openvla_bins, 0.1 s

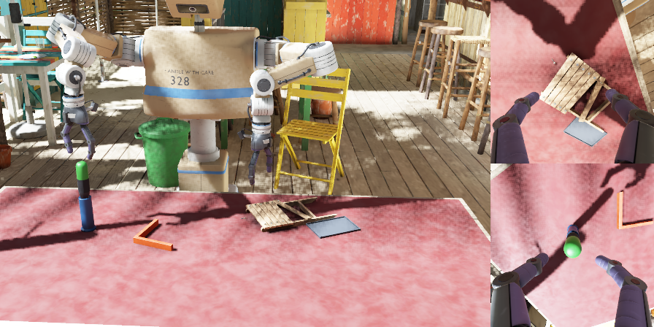R -503 -35 1597, -1 93 38, 84 21 -51, 70, tips 0 -44 146, 0 43 146. L 52 35 1727, 0 93 37, 50 -32 80, 100, tips 0 58 146, 0 -58 147. Base. Camera 828, 0 -93 -37

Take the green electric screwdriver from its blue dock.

128 130 129 128 128 128 142 128 128 128 128 128 128 128 128 128 128 128 128 202 128 128 128 128 128 128 128 128 128
